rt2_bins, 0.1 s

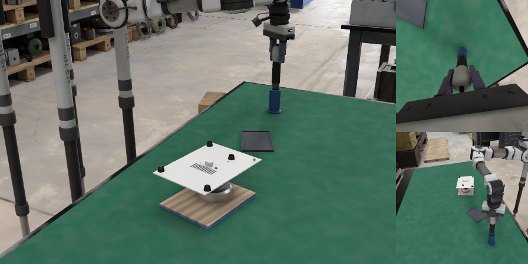R 597 394 199, 0 0 -100, -87 50 0, 35. Base. Camera 1153 -1236 670, -43 81 -40, 88 47 -1

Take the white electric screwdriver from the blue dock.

0 127 128 143 128 128 128 198 128 128 128
